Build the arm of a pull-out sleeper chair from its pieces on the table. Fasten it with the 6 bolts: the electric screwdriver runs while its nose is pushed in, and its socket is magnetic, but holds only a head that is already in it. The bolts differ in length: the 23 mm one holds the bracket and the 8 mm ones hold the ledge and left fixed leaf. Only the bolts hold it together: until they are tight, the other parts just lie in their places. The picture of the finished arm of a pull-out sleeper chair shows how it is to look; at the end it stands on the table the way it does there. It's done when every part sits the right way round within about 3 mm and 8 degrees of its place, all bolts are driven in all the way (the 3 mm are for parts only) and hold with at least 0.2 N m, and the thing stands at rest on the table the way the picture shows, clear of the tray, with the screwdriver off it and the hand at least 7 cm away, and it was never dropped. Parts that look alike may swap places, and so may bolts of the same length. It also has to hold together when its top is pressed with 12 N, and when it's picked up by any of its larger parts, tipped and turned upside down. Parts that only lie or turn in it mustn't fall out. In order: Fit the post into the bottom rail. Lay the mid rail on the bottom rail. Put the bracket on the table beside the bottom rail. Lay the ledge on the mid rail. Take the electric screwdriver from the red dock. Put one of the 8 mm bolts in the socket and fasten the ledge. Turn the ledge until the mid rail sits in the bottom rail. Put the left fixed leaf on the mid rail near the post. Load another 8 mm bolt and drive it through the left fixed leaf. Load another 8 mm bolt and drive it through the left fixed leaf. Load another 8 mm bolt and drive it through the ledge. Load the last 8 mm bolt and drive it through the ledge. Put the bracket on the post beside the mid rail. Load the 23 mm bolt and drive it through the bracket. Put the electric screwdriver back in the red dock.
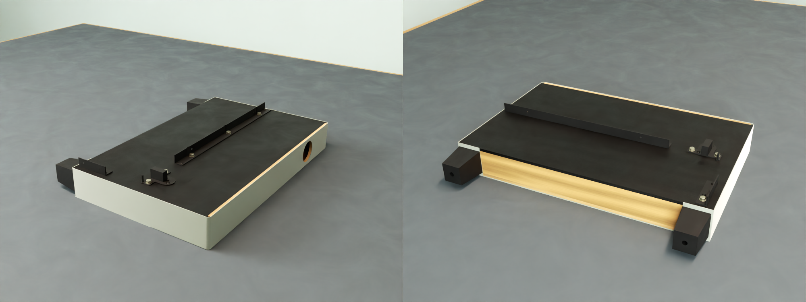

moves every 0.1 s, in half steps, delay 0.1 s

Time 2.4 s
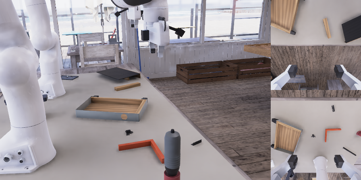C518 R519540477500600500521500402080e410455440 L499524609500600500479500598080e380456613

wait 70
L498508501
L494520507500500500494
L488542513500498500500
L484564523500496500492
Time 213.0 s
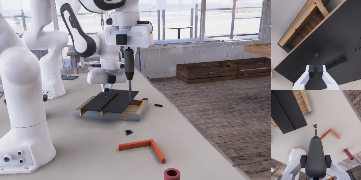C518 R494543480499600500582500443037e391458428 L462595540486599497586513550008e393465583

L494504498503532482500
L498502499501518488500
hold
hold
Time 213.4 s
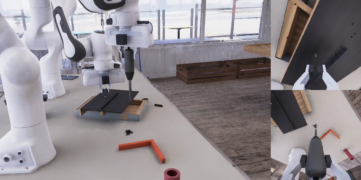C518 R494543480499600500582500443037e391458428 L461596539500600500597500526008e390464583

L500500500
hold
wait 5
L500504500
L500508500500502500500
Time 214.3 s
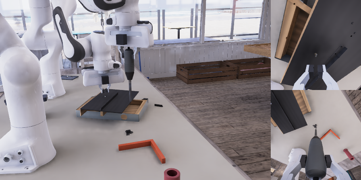C518 R494543480499600500582500443037e391458428 L461596539500600500597500526008e390464583

L499510502500504500500
L498510499
L498510499500502500500
L498510499
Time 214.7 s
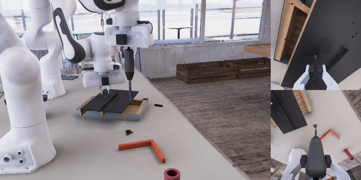C518 R494543480499600500582500443037e391458428 L461598540500600500597500524008e391465581

L500510500
L500510500
L500510500
L500508500
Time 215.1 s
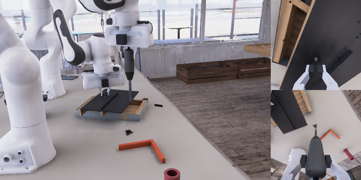C518 R494543480499600500582500443037e391458428 L460600539500600500597500524008e391466580

L501506498
L502504501
L500504500
hold
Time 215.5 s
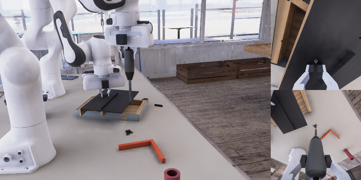C518 R494543480499600500582500443037e391458428 L460601539500600500597500524008e392467579

L500502500
L500502500
hold
L498502499
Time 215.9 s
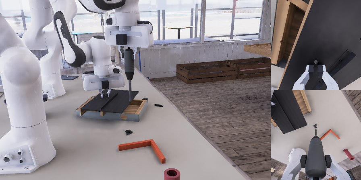C518 R494543480499600500582500443037e391458428 L460602539500600500597500524008e392467578

hold
L500502500
hold
L500502500
hold
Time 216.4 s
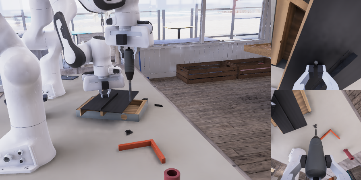C518 R494543480499600500582500443037e391458428 L460602539500600500597500524008e392467578

L499502502
hold
L499502502
L500504500
hold
L500504500
hold
L499504502
hold
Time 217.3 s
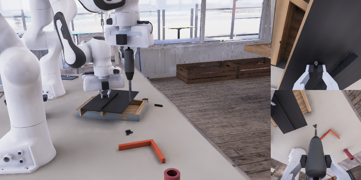C518 R494543480499600500582500443037e391458428 L460603539500600500597500524008e392467578

L499504502
L500506500
hold
hold
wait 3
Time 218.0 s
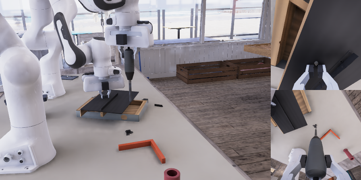C518 R494543480499600500582500443037e391458428 L460603539500600500597500524008e393468577

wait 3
L500498500
L500492500
hold
L500496500
hold
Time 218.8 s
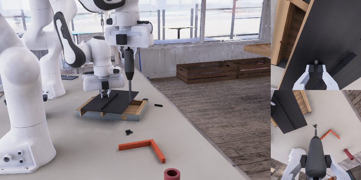C518 R494543480499600500582500443037e391458428 L460602539500600500597500524008e392467578

L500500500500500500503
L500500500500500500503
L500500500500500500503
L500500500500500500497
hold
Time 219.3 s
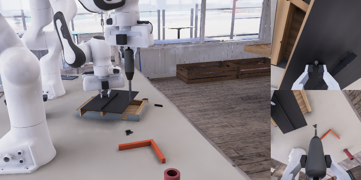C518 R494543480499600500582500443037e391458428 L460602539500600500597500524011e392467578

hold
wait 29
L499500502
L499500504
hold
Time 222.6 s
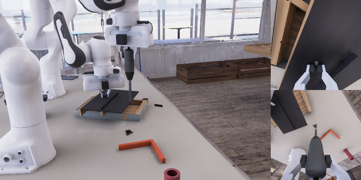C518 R494543480499600500582500443037e391458428 L460602540500600500597500524006e392467578

L499500504
hold
hold
L500500500500500500497
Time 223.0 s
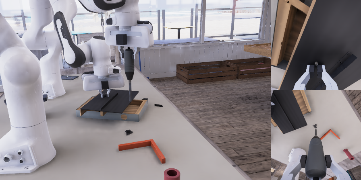C518 R494543480499600500582500443037e391458428 L460602540500600500597500524006e392467579

hold
hold
hold
hold
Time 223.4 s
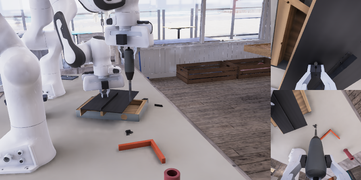C518 R494543480499600500582500443037e391458428 L460602540500600500597500524002e392467579

hold
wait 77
L500496500
L500490500
L500478500
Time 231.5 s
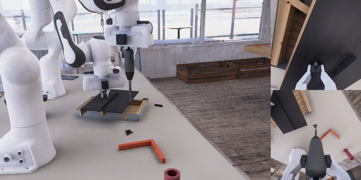C518 R494543480499600500582500443037e391458428 L460602540500600500597500524002e392467579

L500466500499498504500
L500462500499488510500
L499468502500476523500
L499474502499466533500
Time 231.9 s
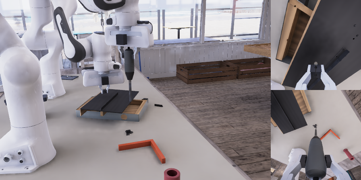C518 R494543480499600500582500443037e391458428 L460597540498600500597502525002e391464584

L499478504500458539500
L499482504501454544500e520512487
L501484504501454544500
L499486502499454543500
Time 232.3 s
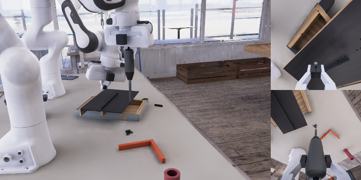C518 R494543480499600500582500443037e391458428 L460591541472596495580527553002e394465584

L501486502499454543500
L501488502498454545500
L501490504498454545500
R498496506 L501490504498454545500
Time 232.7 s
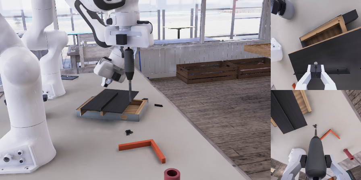C518 R494543480499600500582500443037e391458428 L459588541447583481547547575002e400468582

R493492519 L501490504499454543500
R481488538 L501492502501454544500e533522494
R469484560 L501492502498454545500
R463480577 L501492502498452545500
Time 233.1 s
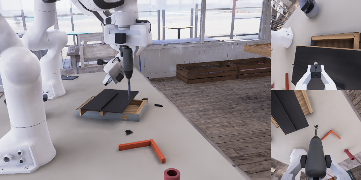C518 R492542484499600500582500443037e391458428 L460586542434564461503555583002e407472581

R458478586 L503494505499452543500
R458476588 L503496503499454543500
R455476589 L503496503499454543500
R455478589 L505496503499454543500e517510505
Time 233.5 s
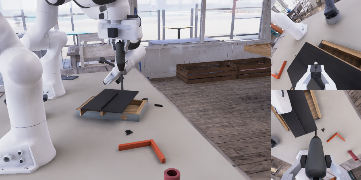C518 R484538501500600500582500443037e392457429 L460585543435543437459549577002e413475582

R457478590 L505498503499452543500
R458478588 L505500503499452543500
R457478590 L505500503497454543500
R457480590 L505500503497456541500
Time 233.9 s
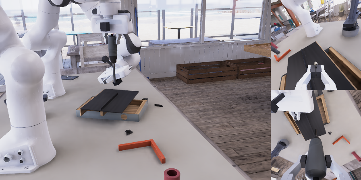C518 R474533520500600499582500443037e395456433 L461584543450524417422530556002e416476584

R457480590 L507502504500456539500
R460484580 L505502503499464533500
R467488568 L503502503500474523500
R479500546 L502502501499486510500
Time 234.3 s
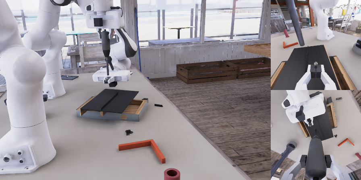C518 R465530538500600499582500443037e400456440 L462584544472512405404505529002e416475587

R489514524
R498520508
R500514500 L499498502500500500500
R502506499
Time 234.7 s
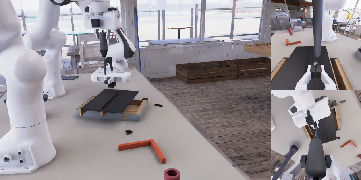C518 R462532545499600500582500443037e403456443 L463584544478511403403501523002e416475588

L500500500
hold
R500498500
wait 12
R501500498
R499504496
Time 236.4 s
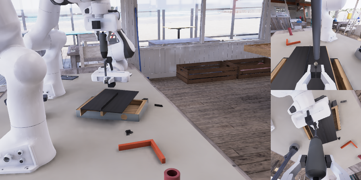C518 R463533545499600500582500443037e403455444 L462584544478511403403500523002e416475588

R501508496
R501508498
R501508498
R501508498
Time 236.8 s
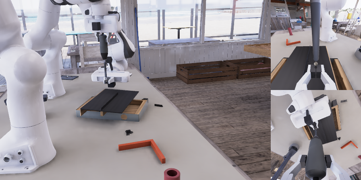C518 R463535544499600500582500443037e403455443 L462584544478511403403500523002e416475588

R500508500 L500498500
R500506500
R500504500
R500504500
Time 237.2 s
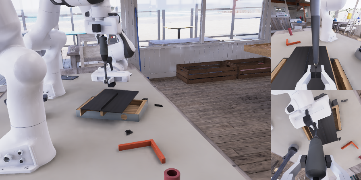C518 R463537544499600500582500443037e404455444 L463584544478511403403500523002e416474588

R500504500
R500504500
R500504500
R500506500
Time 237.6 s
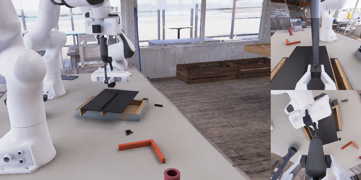C518 R463537544499600500582501443037e404455444 L462584544478511403403500523002e416475588

hold
hold
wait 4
R500506500
R500508500 L500498500
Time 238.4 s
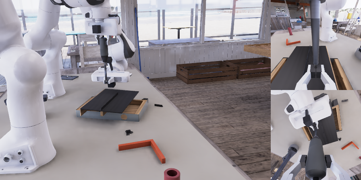C518 R463538544499600500582500443037e404455444 L462584544478511403403500523002e416475588

R500510500
R500510500
R501510498
hold
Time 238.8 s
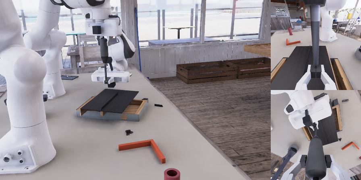C518 R463539544499600500582501443037e404456444 L462585544478511403403500523002e416475588

hold
R500506500
R500504500501494498500 L500496500500500500506
R500500500501486498500
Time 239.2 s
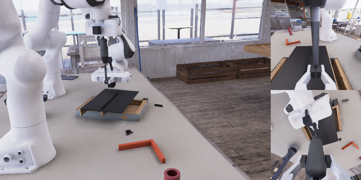C518 R463539544499600500583500444037e404456444 L462585544478511403403500523003e416475588

R501498498501482498500
R501498498500482500500
R500500500500488500500
hold
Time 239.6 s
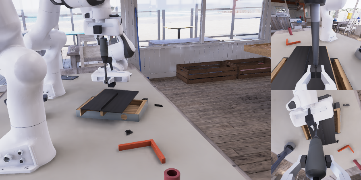C518 R463538544499600500588500453037e404455444 L463584544478511403403500523002e416474588

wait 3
L500500500500500500514
L500500500500500500506
hold
L500500500500500500497
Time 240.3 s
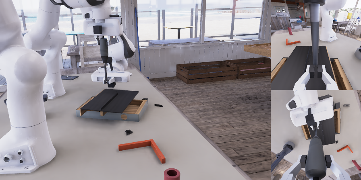C518 R463538544500600499589500455037e404455444 L462584544478511403403500523014e416474588

R500496500
L500500500500500500497
R500492500 L500500500500500500497
R500492500
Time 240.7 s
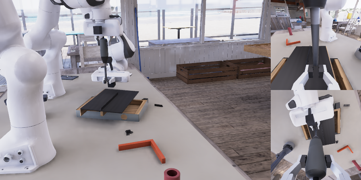C518 R463539544500600500589500455037e404455444 L462584544478511403403500523011e416474588

R500490500
R500488500
R500484500
R500484500
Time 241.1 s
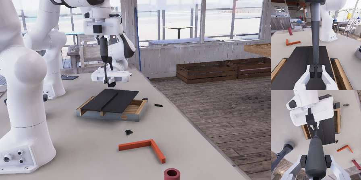C518 R463537544499600500589500455037e404455444 L463584544478511403403500523005e416474588

R500484500
R502484501
R502486501
hold
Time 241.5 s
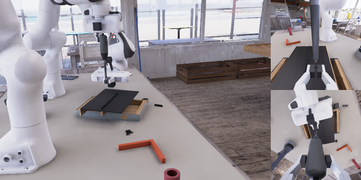C518 R463534544500600500589500455037e403455443 L462584544478511403403500523005e416474588

hold
L500500500500500500497
hold
hold
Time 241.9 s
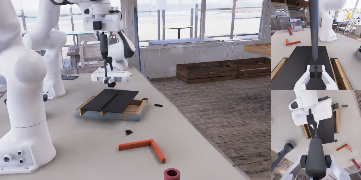C518 R463534544500600500589500455037e403455443 L462584544478511403403500523005e416474588

hold
hold
hold
hold
hold
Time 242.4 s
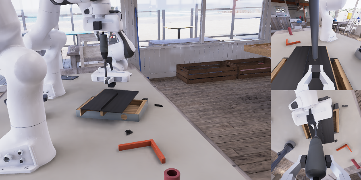C518 R463534544500600500589500455037e403455443 L462584544478511403403500523000e416474588

hold
hold
hold
hold
hold
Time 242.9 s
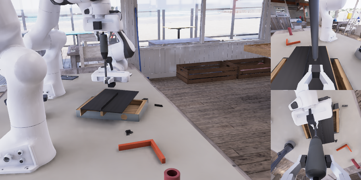C518 R463534544500600500589500455037e403455443 L462584544478511403403500523000e416474588

hold
hold
hold
hold
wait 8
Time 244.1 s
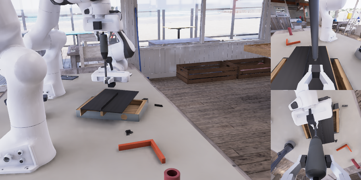C518 R463534544500600500589500455037e403455443 L462584544478511403403500523000e416474588

hold
hold
hold
hold
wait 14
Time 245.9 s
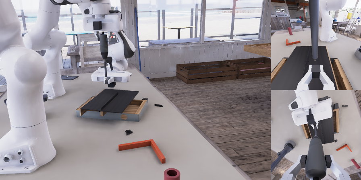C518 R463534544500600500589500455037e403455443 L462584544478511403403500523000e416474588

hold
hold
hold
hold
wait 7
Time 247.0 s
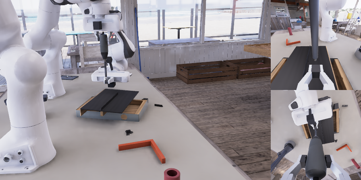C518 R463534544500600500589500455037e403455443 L462584544478511403403500523000e416474588

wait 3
L499500502
R498496493 L502500509
R494496484 L504500516
R494498467 L512504516510496501500e490494499
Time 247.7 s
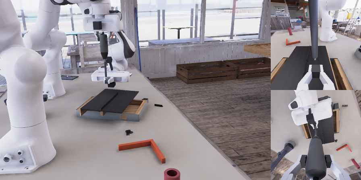C518 R463534543499600500589500455037e403455443 L463584544477511403403500523000e416474588

R495508455 L521508508523490500500
R506528448 L530514489538484498500
R514552446 L535522476551478497500
R520564447 L533524470552478497500
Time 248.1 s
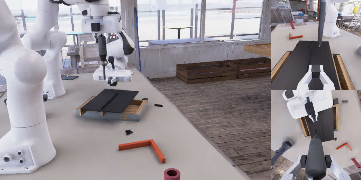C518 R462536535500600500589500455037e398456438 L467586546484525405401497516000e412471588

R521562454 L528526472546482498500
R515552467 L517528482532488498500
R507540481 L509530490518494496500
R502526494 L502526499
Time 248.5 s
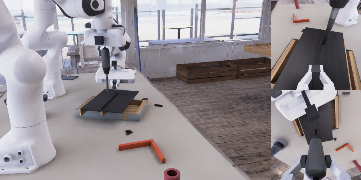C518 R466549526499600500589501455037e398456437 L472592541495553415400495503000e404468586

R501514498 L501518498502498499500
R500504500
hold
hold
